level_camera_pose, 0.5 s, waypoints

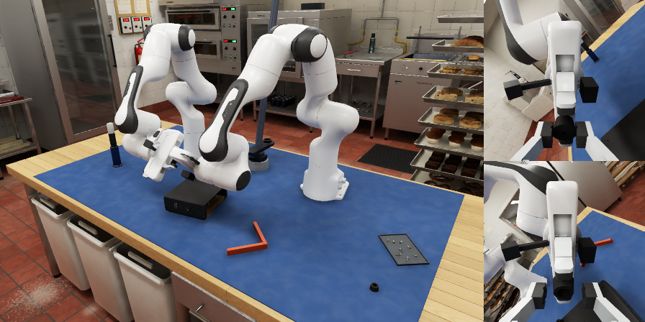R -247 494 1143, 79 3 -62, -45 71 -54, 38. L -231 493 1130, -80 0 61, 43 71 56, 23. Camera 717, -1 40 91, 100 3 0
R438623536579503438455571446038 L442623532420500561543571556023

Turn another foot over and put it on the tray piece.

R438623536579503438455571446019 L442623533420500561543571556016
